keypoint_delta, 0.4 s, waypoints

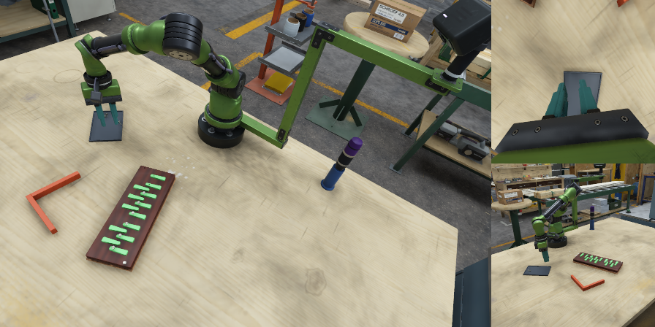R -318 625 661, 5 99 -10, -90 0 -44, 25. Camera 1460, 13 74 65, 98 -18 0

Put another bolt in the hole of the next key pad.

R457532565491502516484501533
